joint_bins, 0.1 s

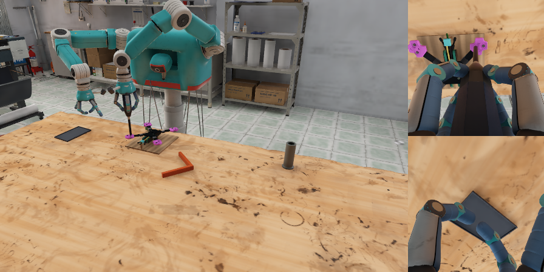R joints 80 64 -92 113 -94 68 -105, 414 -261 99, 0 0 -100, 98 -17 0, 7, tips 0 -10 111, 97 0 108, 0 10 111, -96 0 109. L joints 124 18 -128 82 -36 50 5, 470 28 186, 0 -1 -100, 66 -75 0, 27, tips 0 20 122, 20 0 121, 0 -20 122, -20 0 122. Torso joints 438. Base. Camera 1450 790 635, -83 -34 -44, -38 93 0

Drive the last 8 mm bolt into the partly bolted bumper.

128 128 128 128 128 128 128 15 128 128 128 128 128 128 128 128 128 128 128 128 128 129 129 128 129 129 127 24 128 128 128 128 128 129 128 128 128 128 128 128 128 128 128 128
